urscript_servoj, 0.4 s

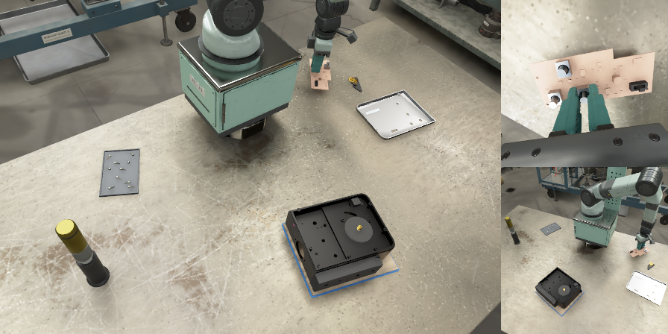R joints -69 55 28 126 -84 23 -63, -23 336 41, 0 0 -100, 79 -61 0, 15. Camera 662 -489 829, -46 40 -80, 57 82 8
servoj([-1.2127, 0.9628, 0.4823, 2.1912, -1.4590, 0.3961, -1.0980])
rq_move(214)

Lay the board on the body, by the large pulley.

servoj([-1.1077, 0.8805, 0.4427, 2.2469, -1.3874, 0.3461, -0.9115])
rq_move(255)
